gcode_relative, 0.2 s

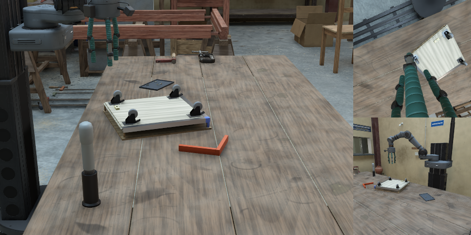R 376 -457 269, 0 2 -100, -36 93 2, 70. Base. Camera 599 -2128 649, 0 94 -33, 100 0 -1

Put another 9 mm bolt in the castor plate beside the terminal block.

M100 (base) 0.1 64.9 -0.1
